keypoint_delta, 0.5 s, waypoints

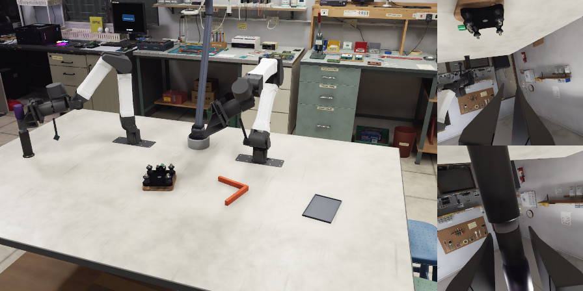R -829 635 1610, -94 16 -29, 29 0 -96, 50. L -43 566 1335, -90 41 -15, -1 -36 -93, 18. Camera 777, 0 41 91, 100 1 0

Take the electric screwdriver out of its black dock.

R500500501507499473490499528 L500500500
